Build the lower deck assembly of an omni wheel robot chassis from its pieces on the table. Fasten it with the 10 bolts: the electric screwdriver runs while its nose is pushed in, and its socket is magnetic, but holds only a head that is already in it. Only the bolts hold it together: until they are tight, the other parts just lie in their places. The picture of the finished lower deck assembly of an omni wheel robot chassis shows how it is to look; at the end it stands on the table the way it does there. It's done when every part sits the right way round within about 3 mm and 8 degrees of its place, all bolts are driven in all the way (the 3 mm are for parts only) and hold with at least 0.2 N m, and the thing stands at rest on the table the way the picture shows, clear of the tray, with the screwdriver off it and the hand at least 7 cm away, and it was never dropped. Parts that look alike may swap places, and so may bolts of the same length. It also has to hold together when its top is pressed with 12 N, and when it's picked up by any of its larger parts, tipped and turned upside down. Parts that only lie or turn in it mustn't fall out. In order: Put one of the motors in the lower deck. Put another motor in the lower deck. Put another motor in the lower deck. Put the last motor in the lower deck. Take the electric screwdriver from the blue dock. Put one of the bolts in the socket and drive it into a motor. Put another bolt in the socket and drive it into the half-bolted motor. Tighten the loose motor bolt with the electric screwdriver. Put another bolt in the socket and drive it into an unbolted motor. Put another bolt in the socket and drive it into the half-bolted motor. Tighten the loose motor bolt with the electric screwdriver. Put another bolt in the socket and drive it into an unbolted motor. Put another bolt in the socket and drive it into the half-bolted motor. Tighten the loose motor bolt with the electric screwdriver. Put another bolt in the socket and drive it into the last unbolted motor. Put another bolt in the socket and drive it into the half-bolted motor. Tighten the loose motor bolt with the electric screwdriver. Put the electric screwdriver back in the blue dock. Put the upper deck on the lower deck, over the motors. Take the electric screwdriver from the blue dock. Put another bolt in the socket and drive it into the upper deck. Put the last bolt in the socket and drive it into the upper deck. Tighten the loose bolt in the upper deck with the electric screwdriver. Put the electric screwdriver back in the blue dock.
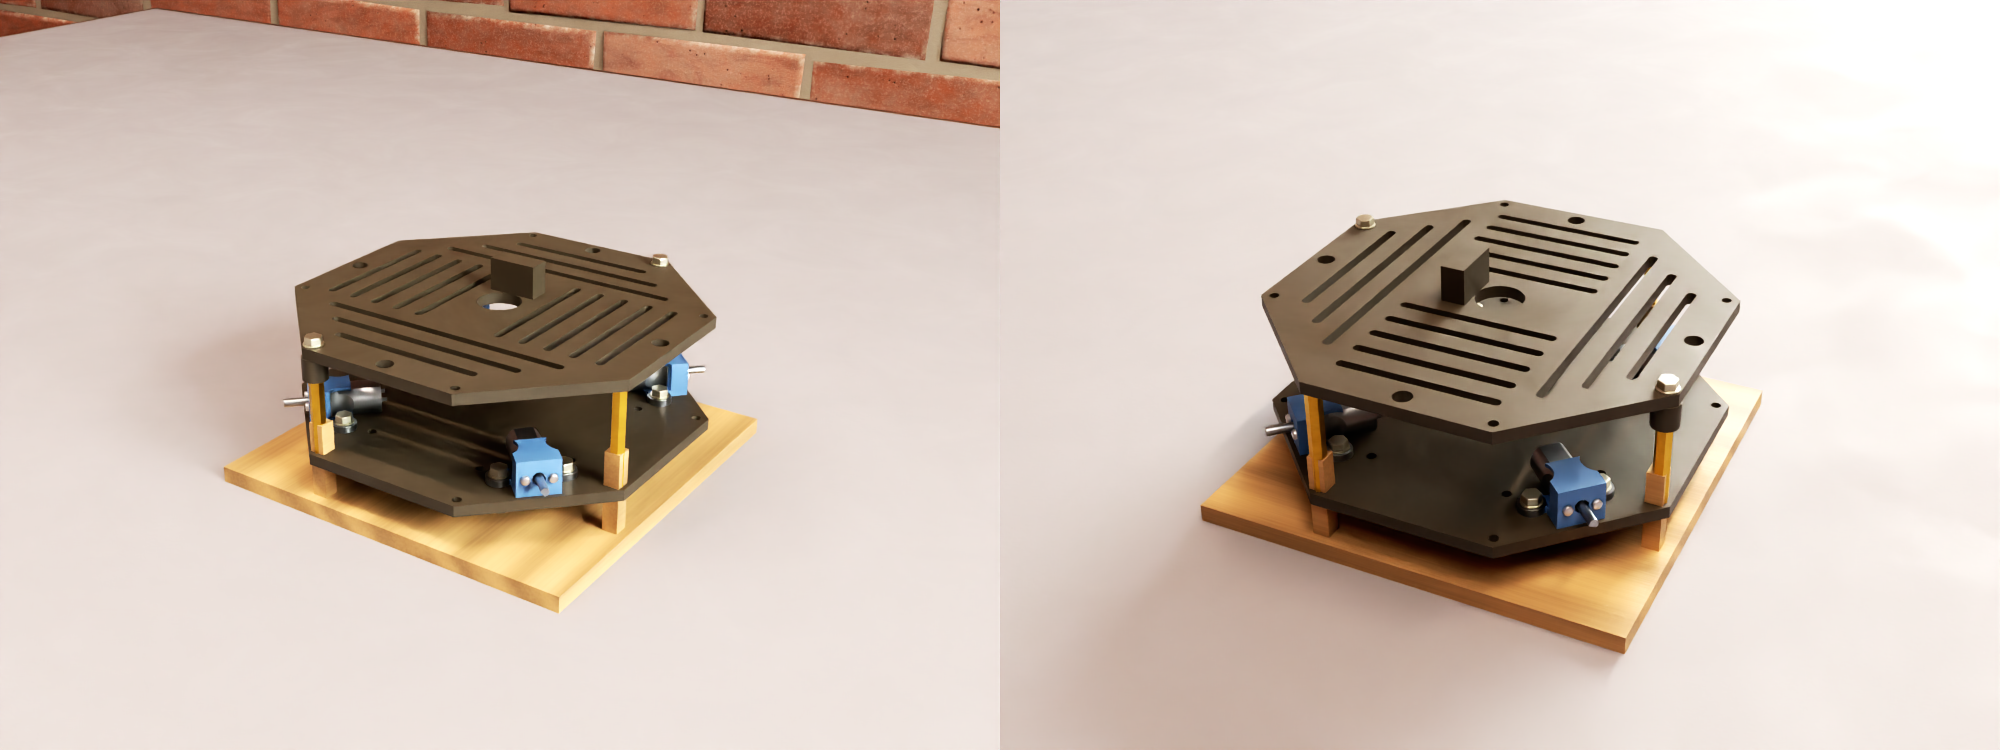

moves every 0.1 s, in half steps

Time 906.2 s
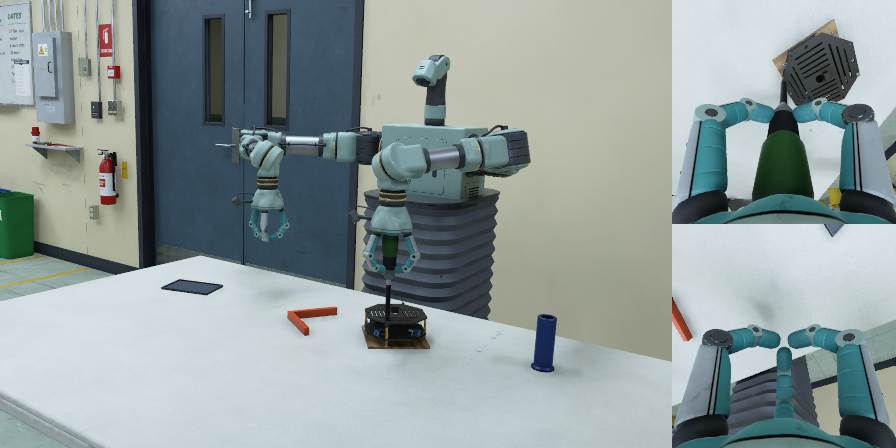C510 R456594703501600499511501599011t500487633i512507632m488507633e439530773 L532587597500600500496500600024t500519632i517490632m483489632e600520620

hold
hold
Lm524510481
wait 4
Lt500490494i481508487m519509487
L504500501t500497498i493503496m508503496
Lt500501500i500500501m500500501
L504502501t500502500i501499500m499499500
L504504503
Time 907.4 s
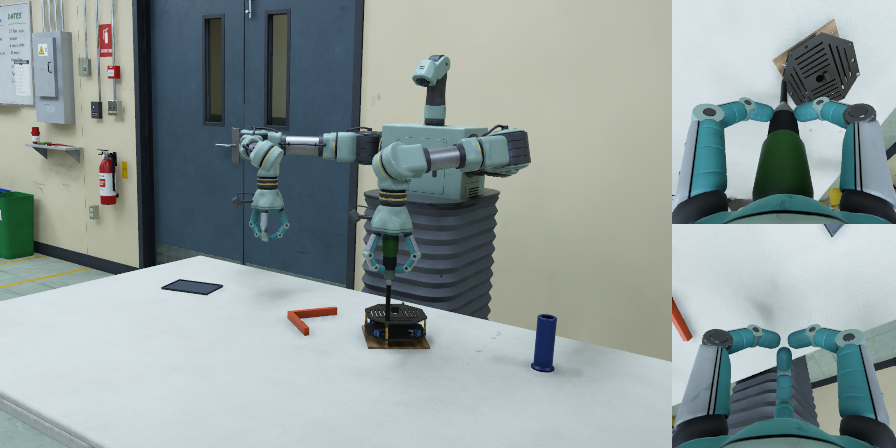C510 R456594703501600499511501599011t500487633i512507632m488507633e439530773 L532587597500600500496500600028t500521632i518489633m481489633e600520620

Li500500499
Lt500500499
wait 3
Lm502500499
Lt500501500i500499499m501499499
Lt500504501i503498500m498498500
Li504498500m497498500
Lm497498501
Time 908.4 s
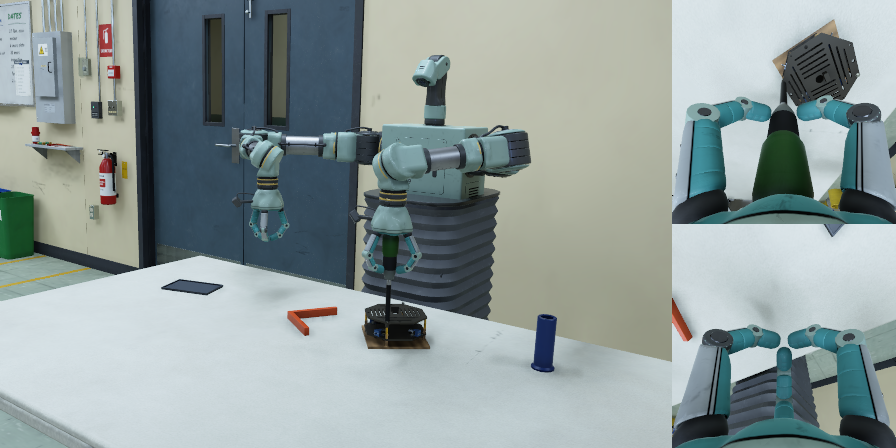C510 R456595703501600499511501599011t500487633i512507632m488507633e439530773 L532587597499600500496500600033t500525632i521487632m479487632e600520620

hold
Li500500501m499500501
hold
Lm500501500
Lt500499500m501501500
Lt500495500i495503500m508505500
Lt500490500m509505500
Lt500496500i495503500m505503500
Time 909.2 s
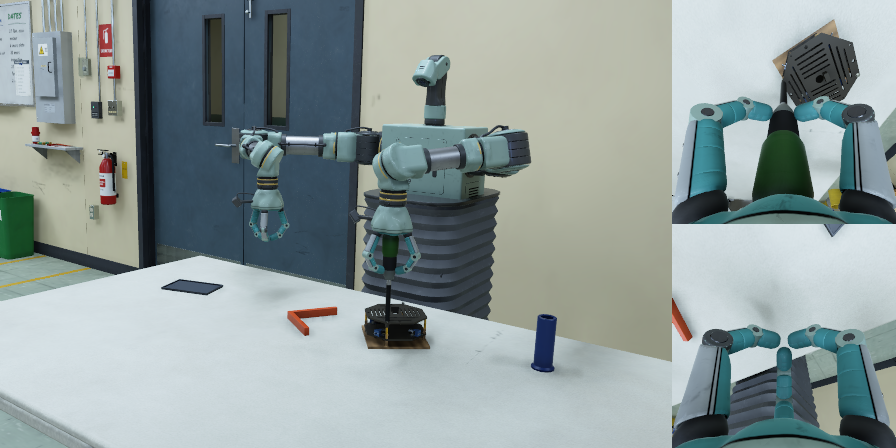C510 R456595703501600499511501599011t500487633i512507632m488507633e439530773 L533587597499600500496500600027t500520633i519489633m481489634e600520620

Lt500502500i499501500m502501499
Lt500495495i489507492m512507491
Lt500487490i480511484m521512483
Lt500482488i475514478m526515477
Li476513480
hold
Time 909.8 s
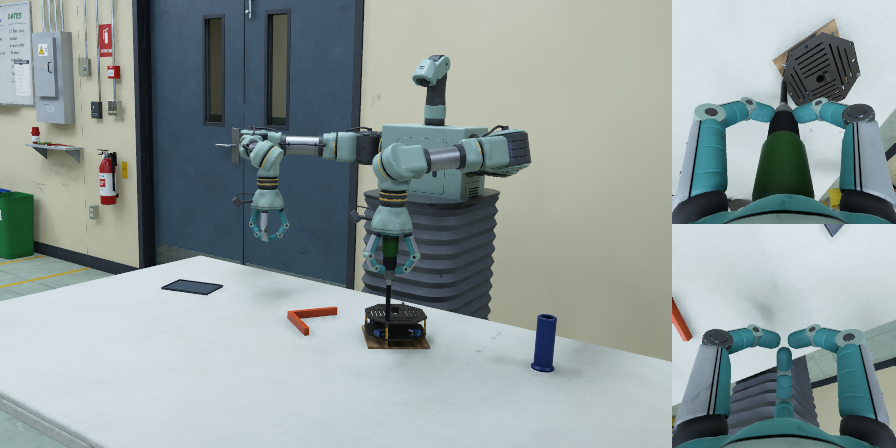C510 R456595703501600499511501599011t500487633i512507632m488507633e439530773 L533587597500600500496500600024t500519631i517490632m482490632e600520620

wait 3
L504504501
L504506501t500485490m525513479
L502510500
L502514502
L502516502
L502518502i477512481
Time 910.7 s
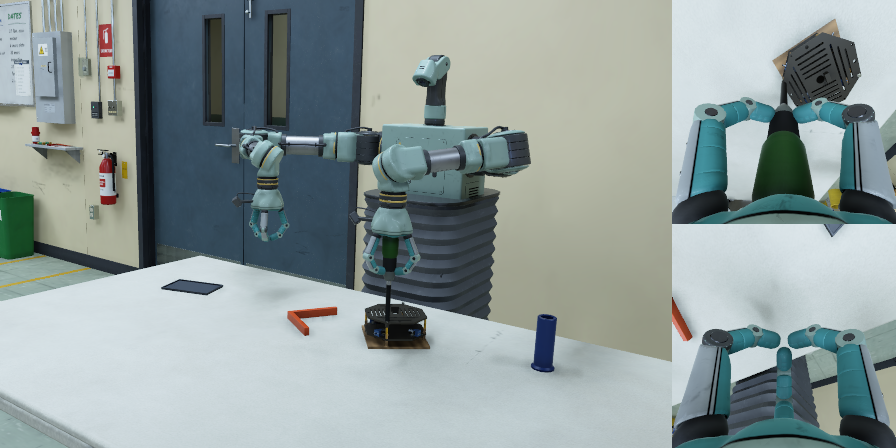C510 R456594703501600499511501599011t500487633i512507632m488507633e439530773 L532588597499600500496500600024t500519631i517490632m482490632e600521620

hold
L504516503
hold
hold
hold
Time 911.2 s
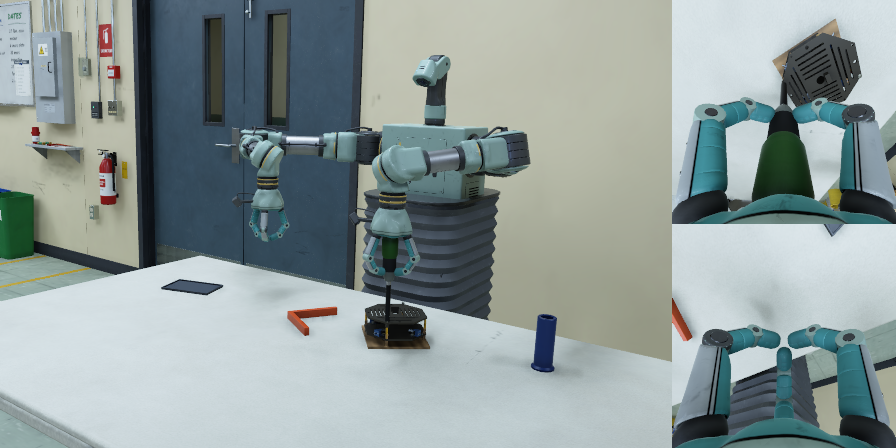C510 R456594703501600499511501599011t500487633i512507632m488507633e439530772 L532589597500600499496501600024t500519631i517490632m482490632e600521620

hold
hold
hold
L504516501
hold
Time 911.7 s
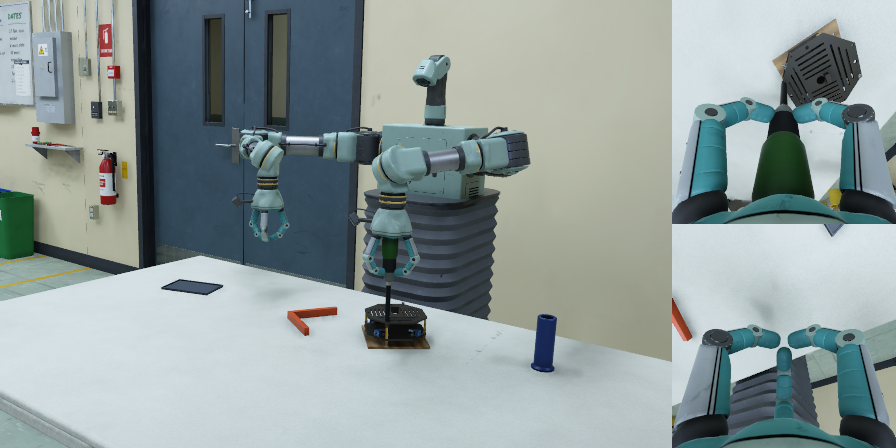C510 R456595703501600499511501599011t500487633i512507632m488507633e439530772 L532589597500600499496501600024t500519631i517490632m482490632e600521620

hold
hold
L504516501
hold
hold
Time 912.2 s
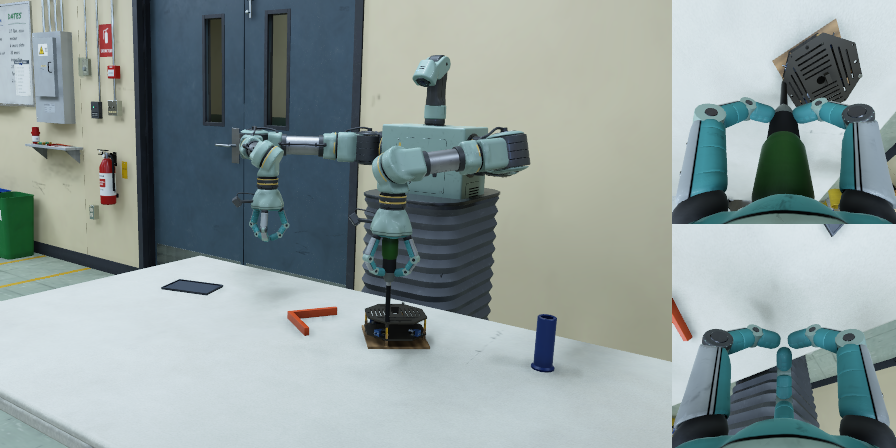C510 R456594703501600499511501599011t500487633i512507632m488507633e439530772 L532589597500600500496500600024t500519631i517490632m482490632e600521620

hold
L502516500
Lm527510479
Li481515482m529508479
L506518503
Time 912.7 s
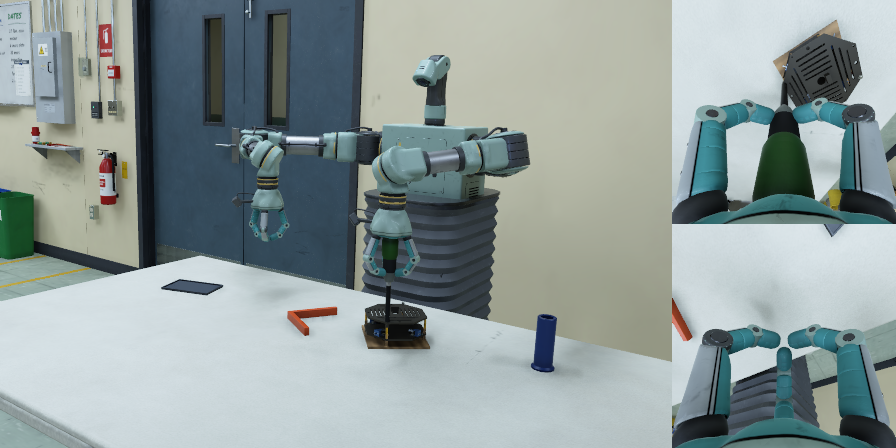C510 R456594703501600499511501599011t500487633i512507632m488507633e439530772 L532589597499600500496500600024t500519631i515489632m481492632e599521620

hold
hold
L504518501502500500500i480514482
hold
Lm528509479
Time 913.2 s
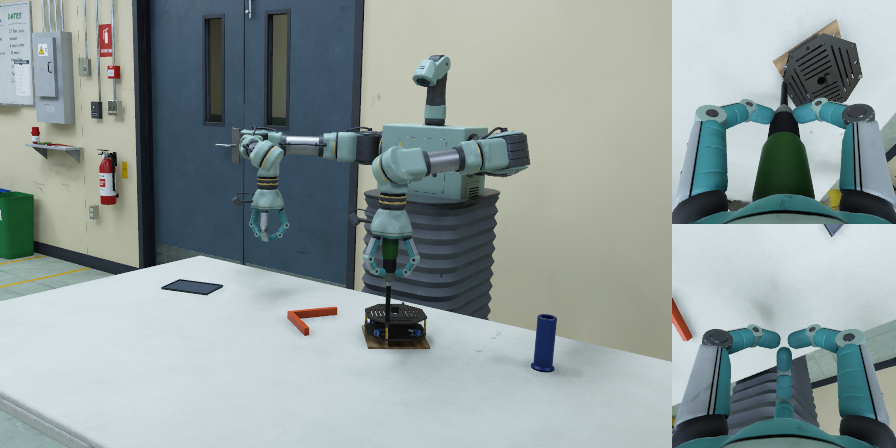C510 R456594703501600499511501599011t500487633i512507632m488507633e439530772 L532589597499600500496500600024t500519631i516489632m481492632e600522620

L504518503
Li480515482
Lt500485490i479514481m526512479
hold
hold
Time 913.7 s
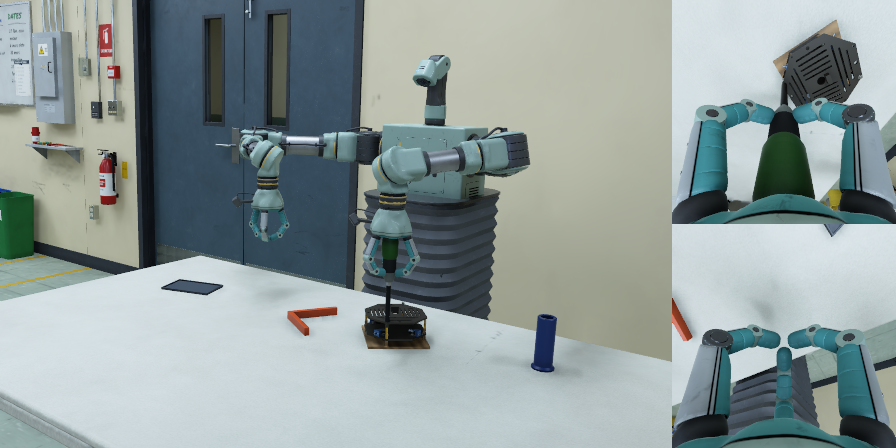C510 R456594703501600499511501599011t500487633i512507632m488507633e439530772 L532589597499600500496500600024t500519631i515489631m481492632e599522620

hold
hold
hold
hold
hold
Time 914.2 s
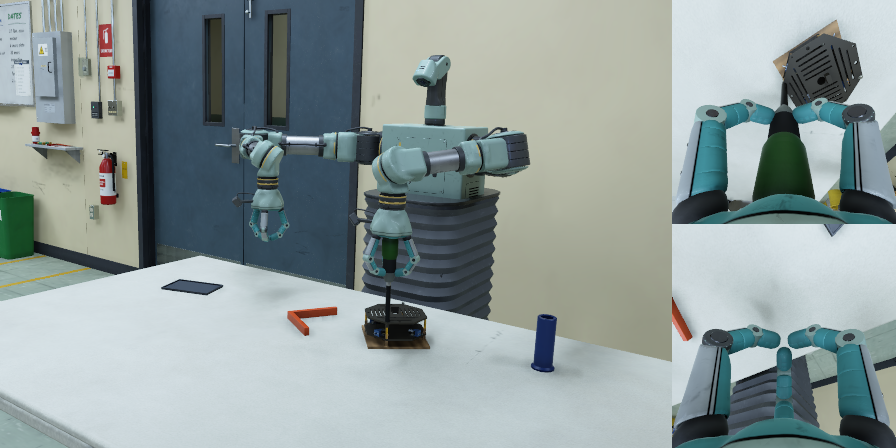C510 R456594703501600499511501599011t500487633i512507632m488507633e439530772 L532589597499600499496500600024t500519631i515489631m481492632e599521620

hold
L504516503
L504514501
L504508501
L504502503
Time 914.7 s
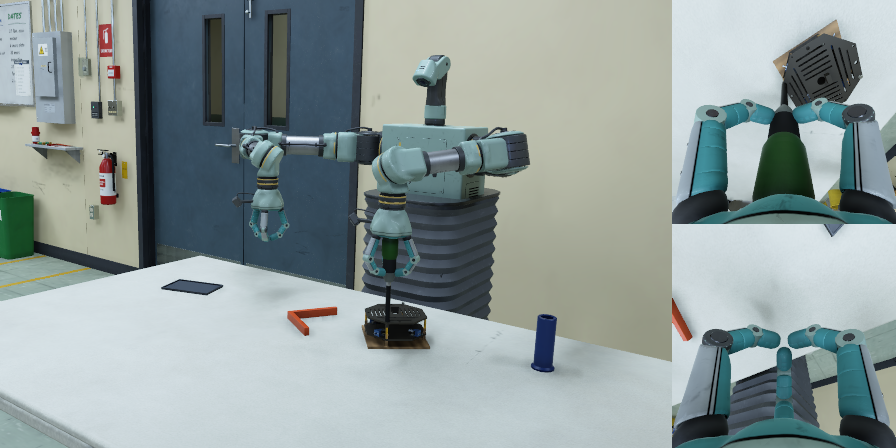C510 R456594703501600499511501599011t500487633i512507632m488507633e439530772 L532589597499600500496500600024t500519631i515489632m481492632e599521620

L506498503
L506496503
L506496503
hold
hold
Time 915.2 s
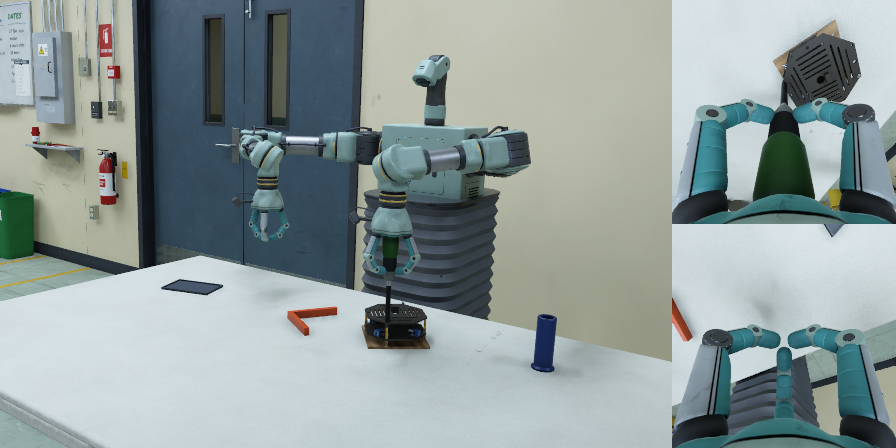C510 R456595703501600499511501599011t500487633i512507632m488507633e439530773 L532588597499600500496500600024t500519631i516489632m481492632e600521620

hold
hold
Lm526512480
hold
hold
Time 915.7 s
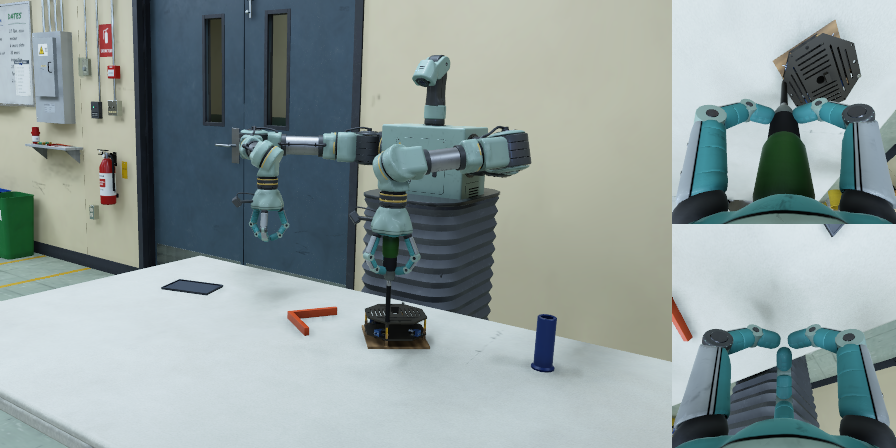C510 R456594703501600499511501599011t500487633i512507632m488507633e439530773 L532588597499600500496500600024t500519631i516489632m481492633e600521620

Li479514482
hold
Lm525512480
hold
Lt500486490
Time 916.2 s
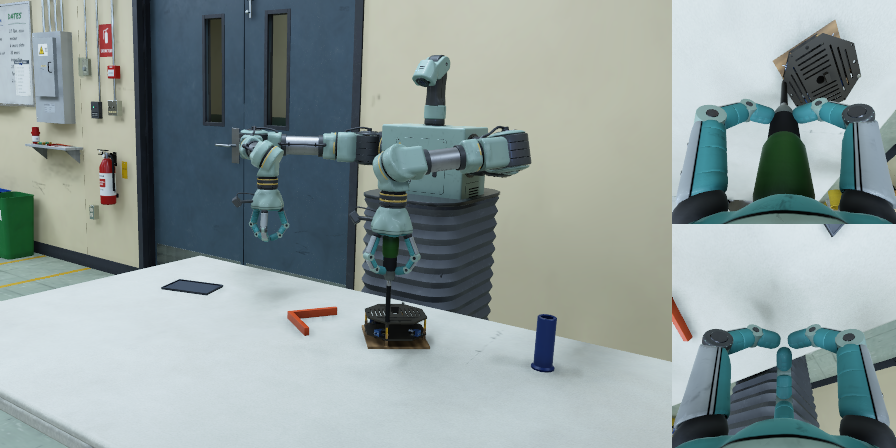C510 R456595703501600499511501599011t500487633i512507632m488507633e439530773 L532588597499600500496500600024t500519631i516489632m481492633e600521620

Li480513482
hold
hold
hold
hold
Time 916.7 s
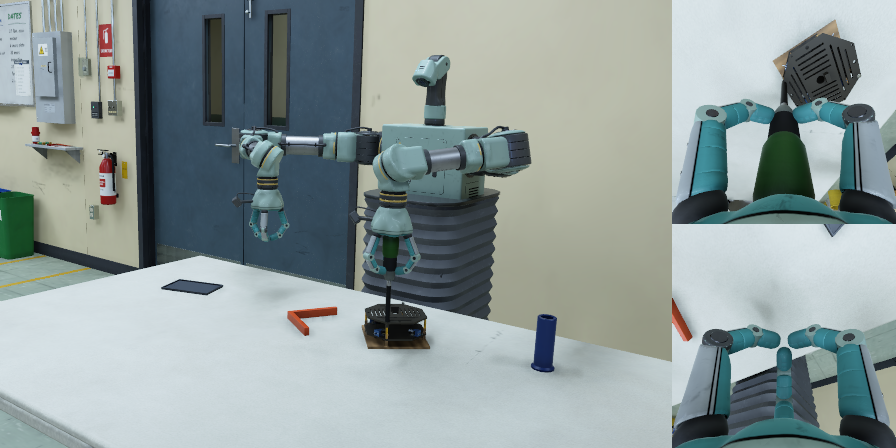C510 R456595703501600499511501599011t500487633i512507632m488507633e439530773 L532588597499600500496500600024t500519631i516489632m481492633e600521620

hold
hold
hold
hold
hold
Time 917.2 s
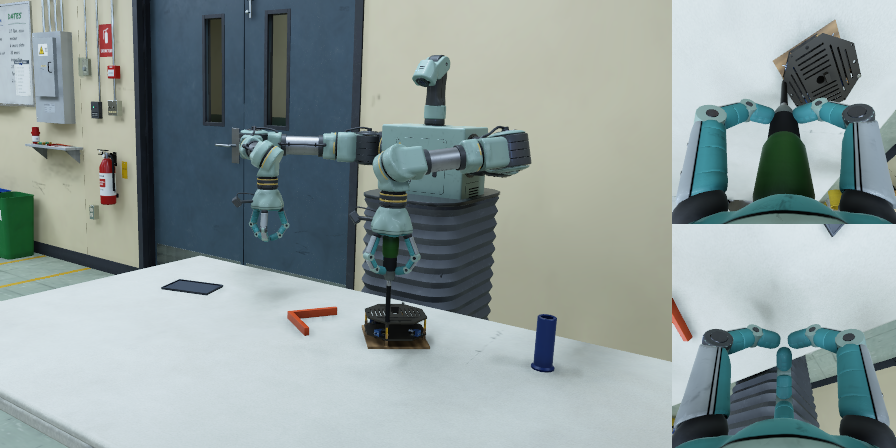C510 R456595703501600499511501599011t500487633i512507632m488507633e439530773 L532588597499600500496500600024t500519631i516489632m481492633e600521620

hold
hold
hold
hold
hold
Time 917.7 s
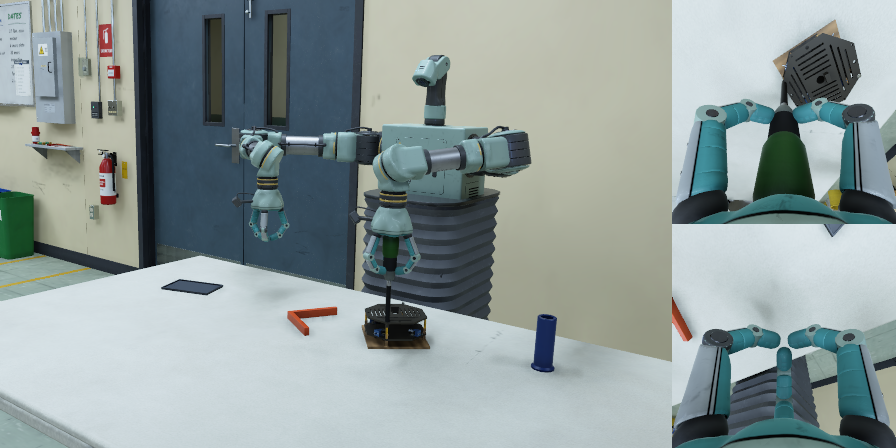C510 R456595703501600499511501599011t500487633i512507632m488507633e439530773 L532588597499600500496500600024t500519631i516489632m481492633e600521620

hold
hold
hold
hold
Li479513481
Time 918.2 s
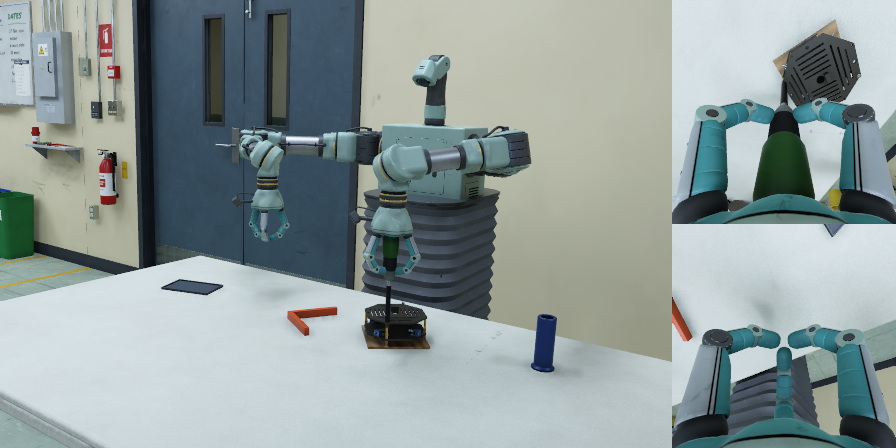C510 R456595703501600499511501599011t500487633i512507632m488507633e439530773 L532588597499600500496500600024t500519631i516489632m481492633e600521620

hold
hold
hold
hold
hold
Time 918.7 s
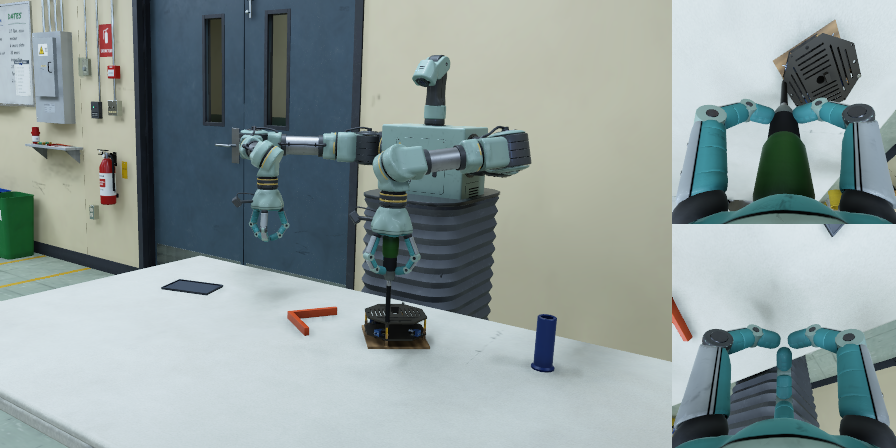C510 R456595703501600499511501599011t500487633i512507632m488507633e439530773 L532588597499600500496500600024t500519631i516489632m481492633e600521620

hold
hold
hold
L503500505500500500500
L505500507496500501500
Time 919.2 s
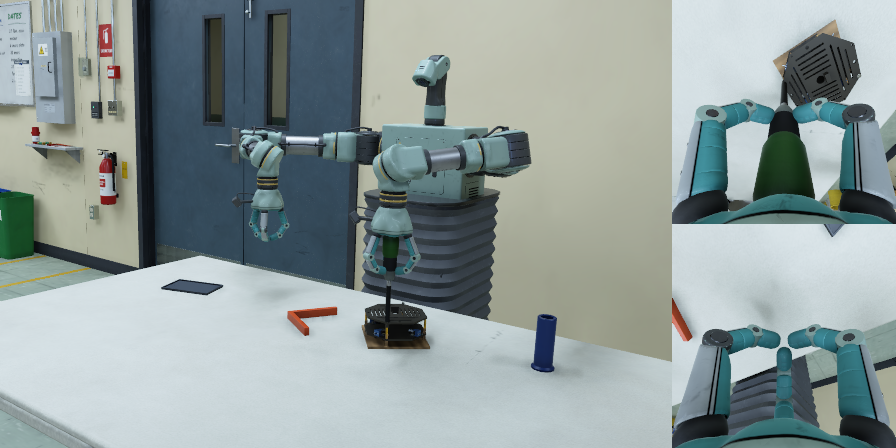C510 R456595703501600499511501599011t500487633i512507632m488507633e439530773 L532588597499600500496500600024t500519631i516489632m481492633e600521620

L508500514489500504500
L512502523480500509500
L518502536469500513500
L520506544461500515500
L523510551454500518500
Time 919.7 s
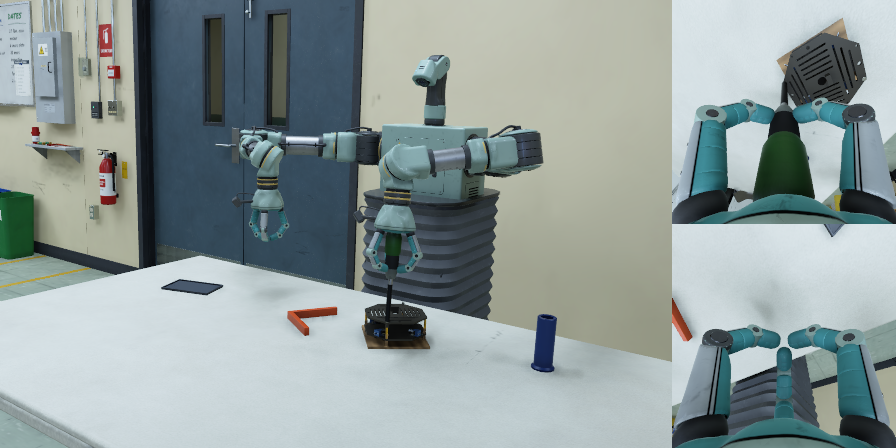C510 R456595703501600499511501599011t500487633i512507632m488507633e439530773 L534588601493599485495515599024t500519631i516489632m481492633e608520619

L523512551454502520500
L522512547458502519500
L517506540469502515500
L515494531480500511500
L511472528493500503500
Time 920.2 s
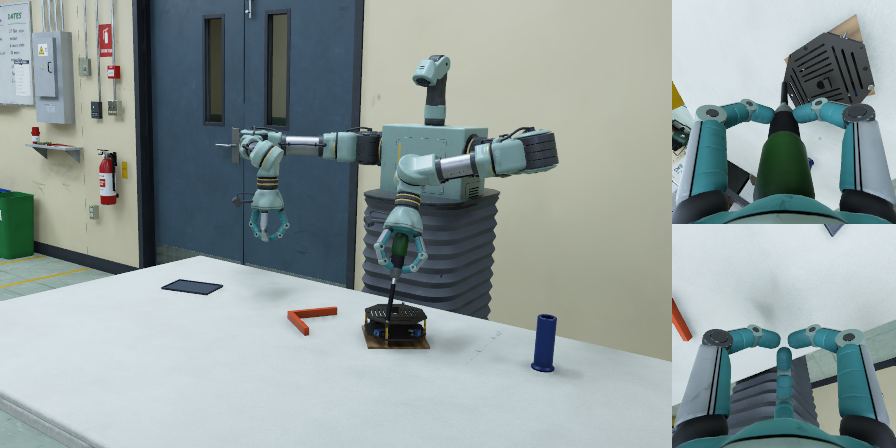C510 R456595703501600499511500599011t500487633i512507632m488507633e439530773 L537590609482590460493539592024t500519631i516489632m481492633e615520618

L512446533505502497500
L515428541518504491500
L523420555531506485500
L524434567542508481500
L526464578551510479500
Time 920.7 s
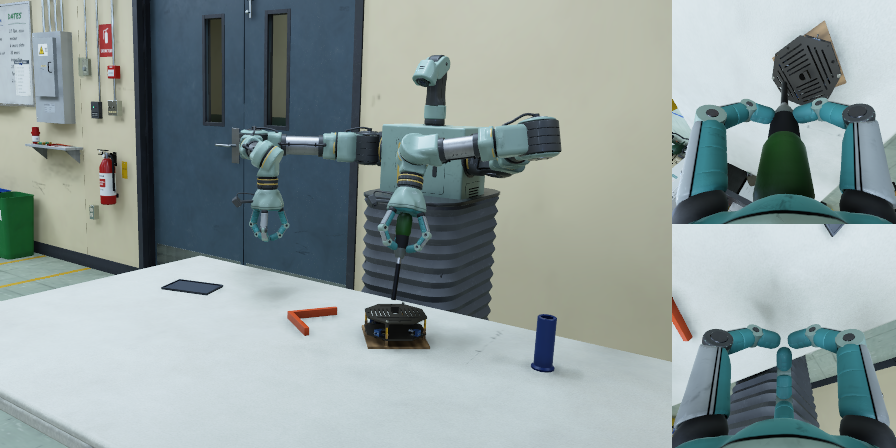C510 R456594703501600499511501599011t500487633i512507632m488507633e439530773 L541579617487595471497528596024t500519631i516489632m481492633e617512619

L525500576549510478500
L522530567544508482500
L520542548531506485500
L513536531520504491500
L509524516511502496500
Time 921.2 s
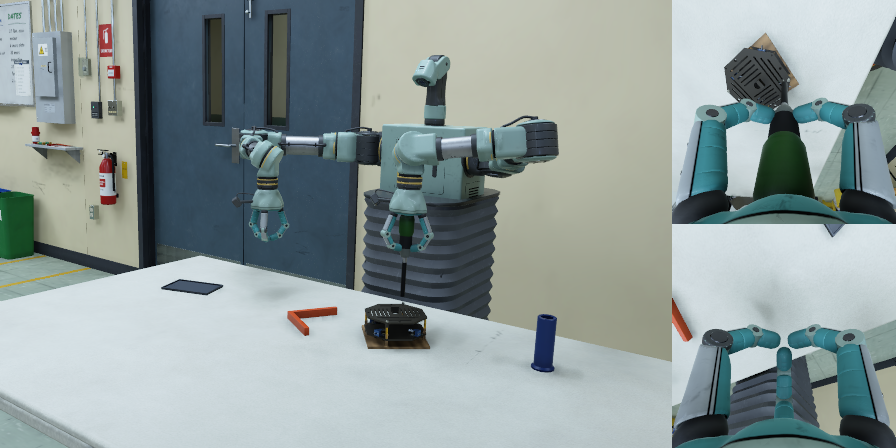C510 R456595703501600499511500599011t500487633i512507632m488507633e439530773 L545583630498600498504502600024t500519631i516489632m481492633e615515619

hold
L503504505
hold
hold
hold
hold
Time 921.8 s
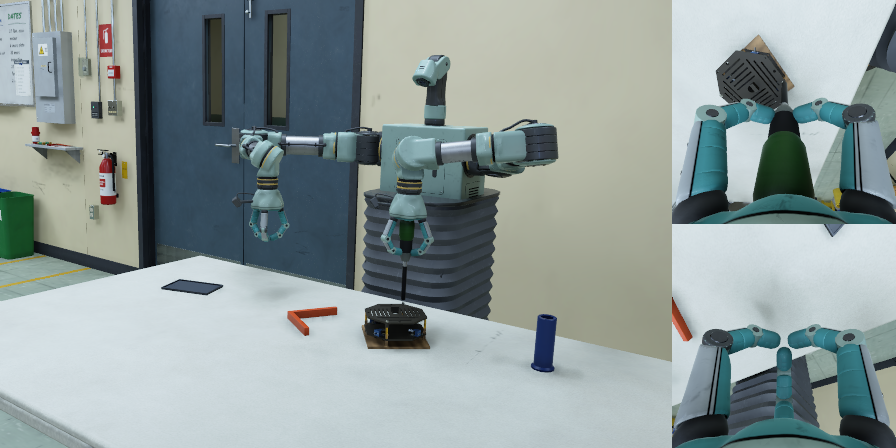C510 R456595703501600499511500599011t500487633i512507632m488507633e439530773 L545585631499600500505500600024t500519631i516489632m481492633e615516619

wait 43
L502500500500496500500
L502504498500494500500
L502506498500494500500
L502504500
L502502500
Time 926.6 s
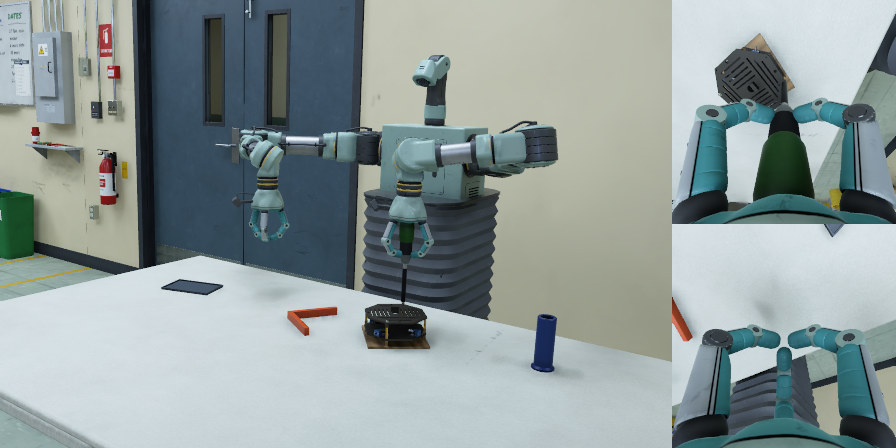C510 R456595703501600499511500599011t500487633i512507632m488507633e439530773 L545586630499600500502500600024t500519631i516489632m481492633e615517618

L504500503500494500500
L502500500500482500500
L502498500500466500500
L502498500500448500500
L504498501500434500500
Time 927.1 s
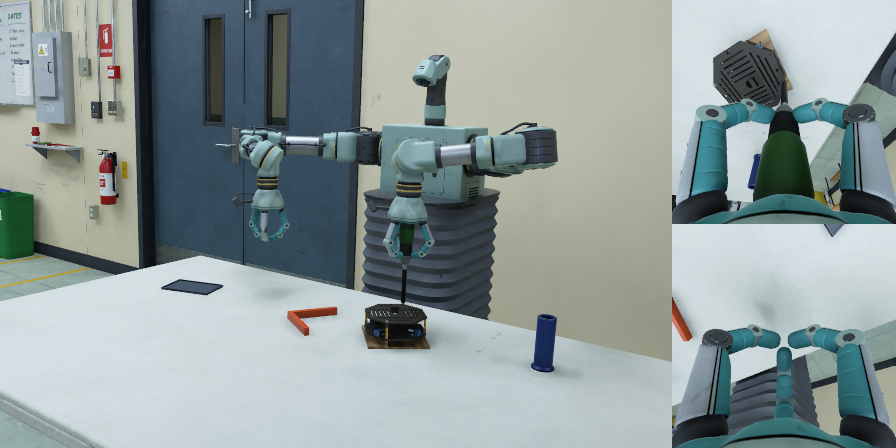C510 R456595703501600499511501599011t500487633i512507632m488507633e439530773 L545587630499600500482500598024t500519631i516489632m481492633e615518618

L504498501500424500500
L502498500500418500500i479513480
L500500500500414500500
L500500500500412500500
L500500498498416500500e492526497
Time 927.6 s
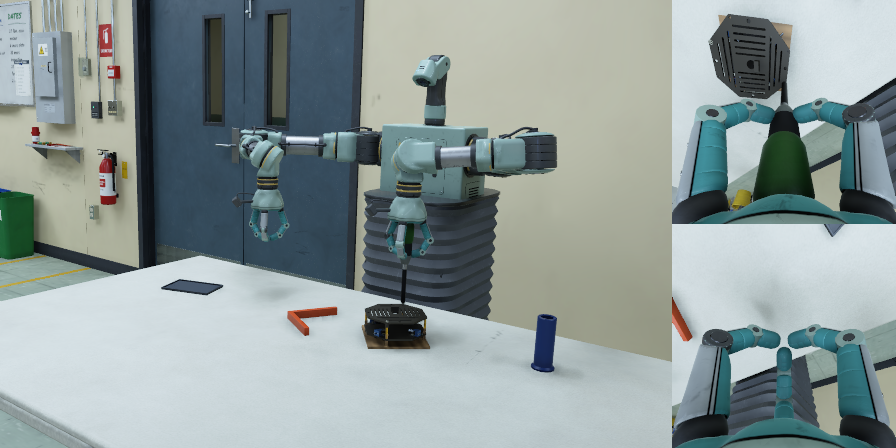C510 R456595703501600499511501599011t500487633i512507632m488507633e439530773 L545587630499600500432500574024t500519631i516489632m481492632e615521618

L502500498500420500500
L502502498500426500500
L504502499500434500500
L504502501500456500500
L504500501500476500500
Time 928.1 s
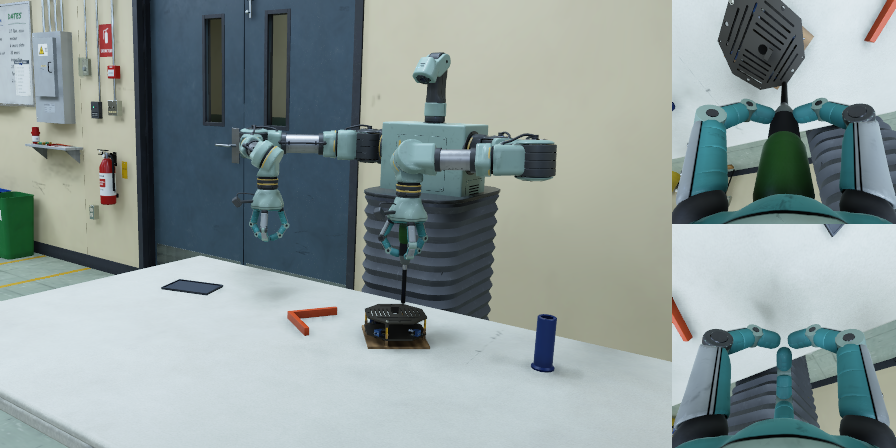C510 R456595703501600499511501599011t500487633i512507632m488507633e439530772 L545587630500600499407500538024t500519631i516490632m481492632e615525618

hold
hold
hold
hold
hold
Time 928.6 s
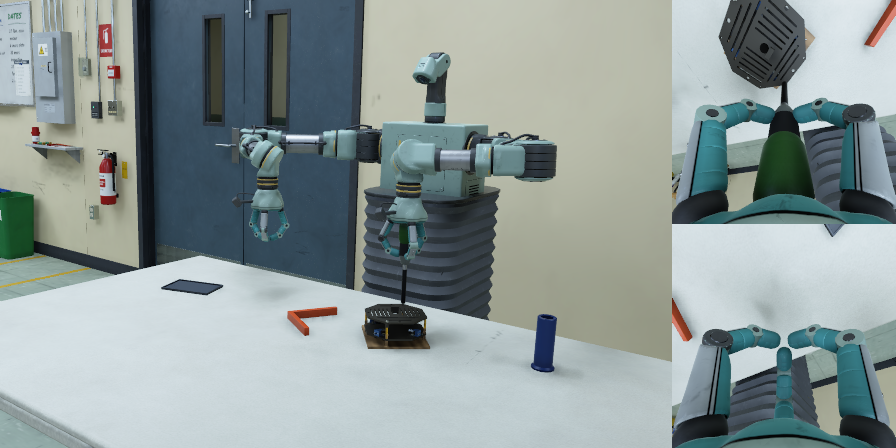C510 R456595703501600499511501599011t500487633i512507632m488507633e439530772 L545587630500600499406500535024t500519631i516490632m481492632e615525618

hold
Li478512480
hold
L502500502
hold
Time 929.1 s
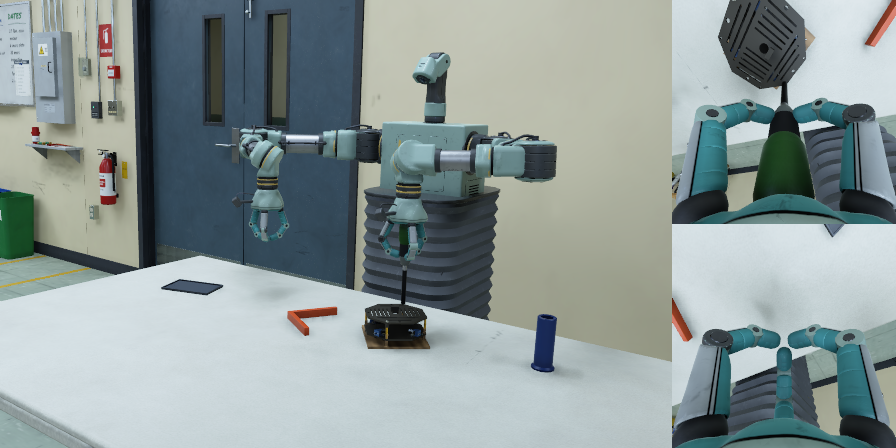C510 R456595703501600499511500599011t500487633i512507632m488507633e439530772 L545587629500600500406500535024t500519631i516489632m481492633e615525618

hold
hold
hold
hold
hold
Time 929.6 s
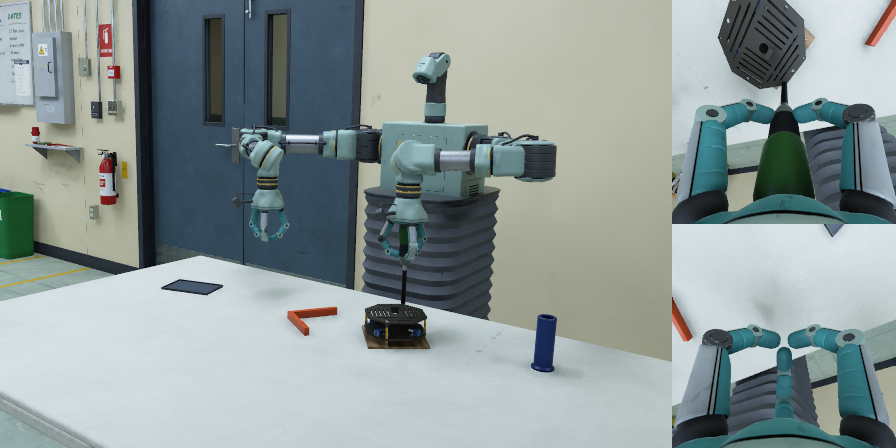C510 R456595703501600499511501599011t500487633i512507632m488507633e439530772 L545587630500600499407500536024t500519631i516489632m481492633e615525618

hold
hold
hold
hold
hold
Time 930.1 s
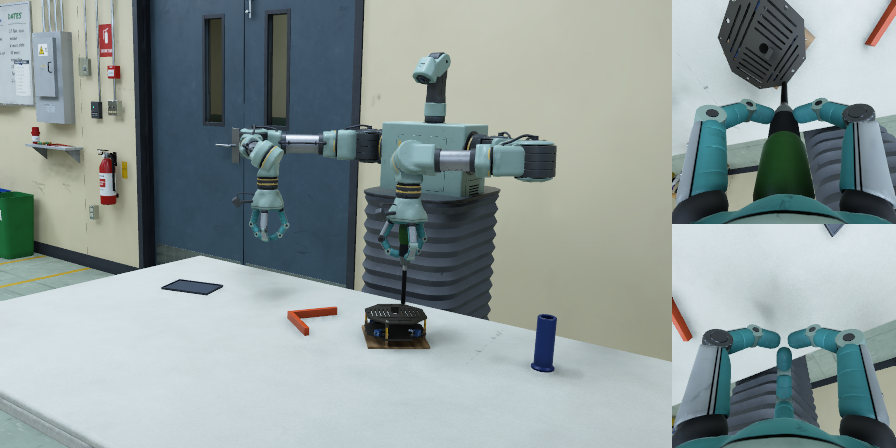C510 R456595703501600499511501599011t500487633i512507632m488507633e439530773 L545587630500600499407500536024t500519631i516489632m481492633e615525618

hold
hold
hold
hold
hold
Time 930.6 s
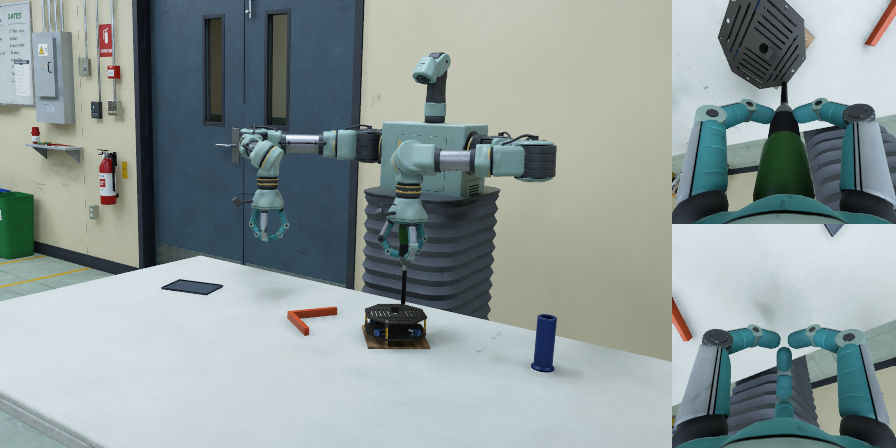C510 R456595703501600499511501599011t500487633i512507632m488507633e439530773 L545587630500600499407500536024t500519631i516489632m481492633e615525618

hold
hold
hold
hold
hold
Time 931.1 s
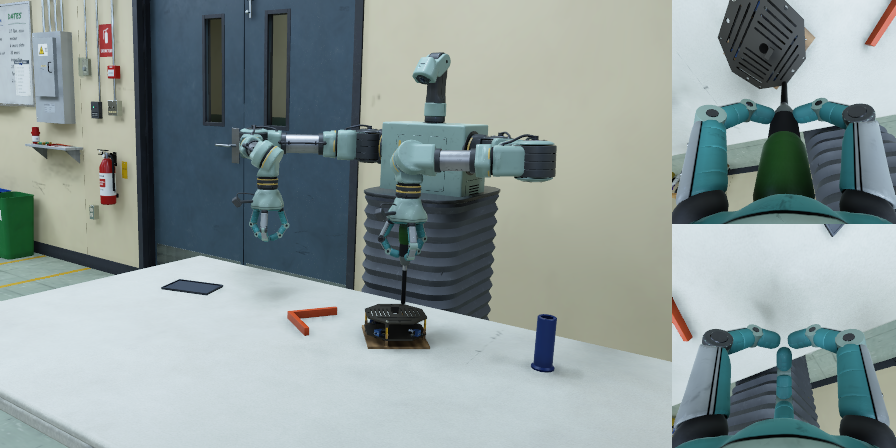C510 R456595703501600499511501599011t500487633i512507632m488507633e439530772 L545587630500600499407500536024t500519631i516489632m481492633e615525618

hold
hold
hold
hold
hold
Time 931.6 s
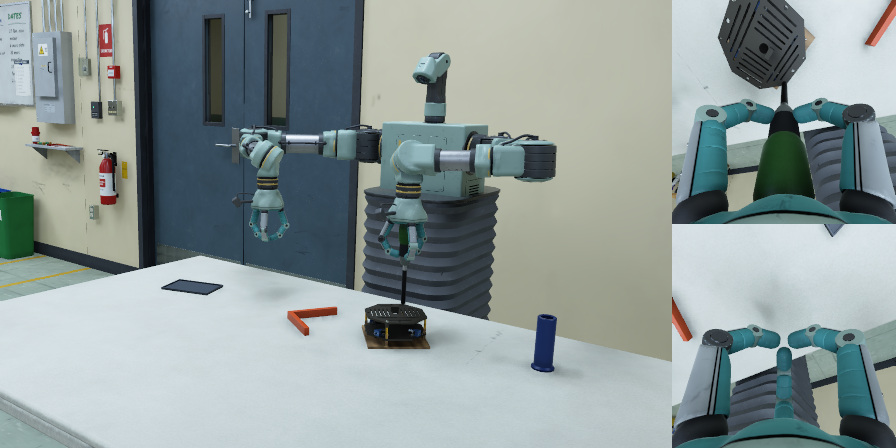C510 R456595703501600499511501599011t500487633i512507632m488507633e439530772 L545587630500600499407500536024t500519631i516489632m481492633e615525618

hold
hold
hold
hold
hold
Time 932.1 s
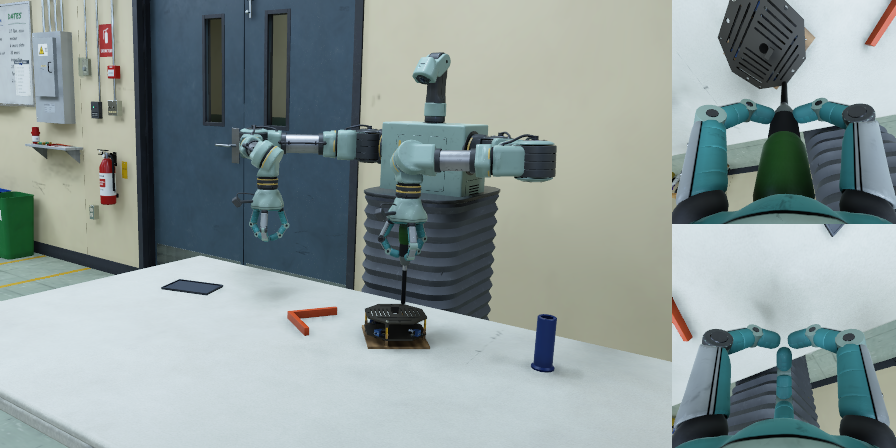C510 R456595703501600499511501599011t500487633i512507632m488507633e439530772 L545587630500600499407500536024t500519631i516489632m481492633e615525618

hold
hold
hold
hold
hold
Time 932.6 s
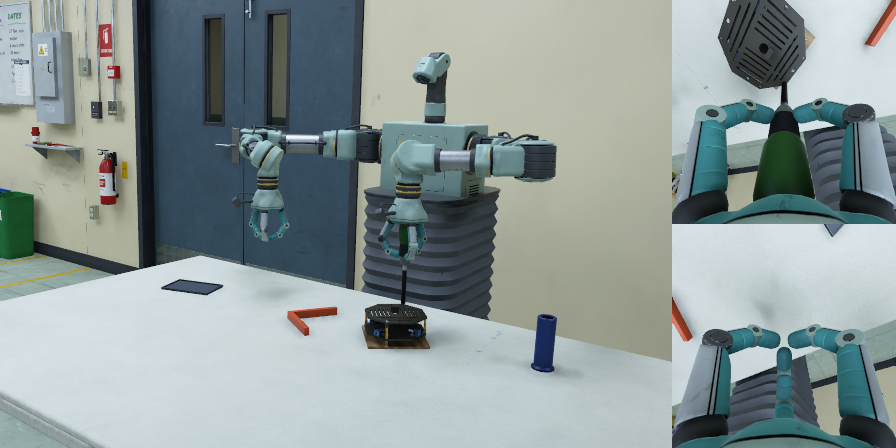C510 R456595703501600499511501599011t500487633i512507632m488507633e439530772 L545587630500600499407500536024t500519631i516489632m481492633e615525618

hold
hold
hold
hold
Lt500486491
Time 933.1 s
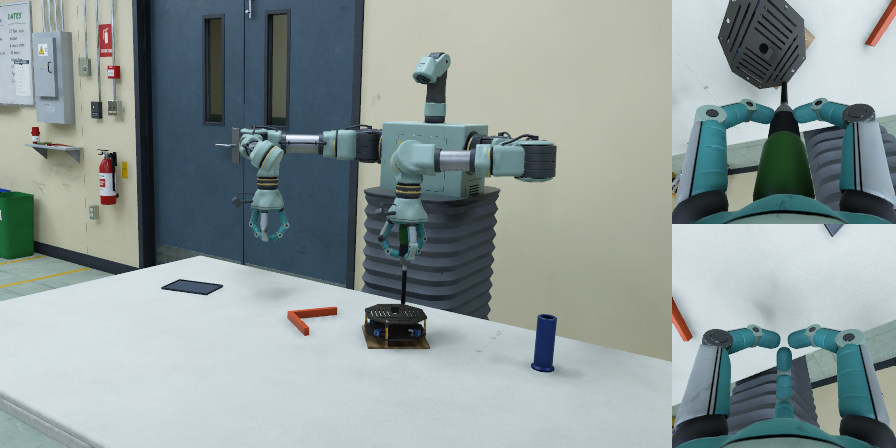C510 R456595703501600499511501599011t500487633i512507632m488507633e439530772 L545587630500600499407500536024t500519631i516489632m481492633e615525618

Li479513480
hold
hold
L502498500t500491495i486508489m517508490
L502500500t500498499i497502499m503502499
